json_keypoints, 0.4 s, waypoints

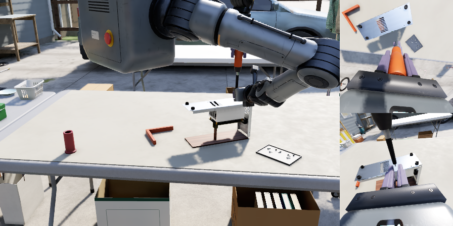R 442 -63 233, 40 86 -31, 91 -42 0, 12. L 448 -51 390, 0 1 -100, 68 -74 -1, 35. Base. Camera -522 -924 642, 55 75 -36, 80 -60 -2
{"right": {"points": [394.4, -166.5, 270.2, 428.0, -56.3, 233.0, 456.7, -69.6, 233.0]}, "left": {"points": [448.2, -52.5, 510.3, 466.6, -71.6, 390.1, 429.7, -31.3, 390.5]}, "base": [0.0, 0.0, 0.000]}

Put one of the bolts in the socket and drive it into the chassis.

{"right": {"points": [387.5, -186.3, 268.5, 420.1, -76.2, 230.2, 449.0, -89.3, 230.2]}, "left": {"points": [448.2, -52.3, 512.8, 463.2, -67.8, 392.7, 433.1, -34.9, 393.0]}, "base": [-0.3, 0.0, 0.000]}
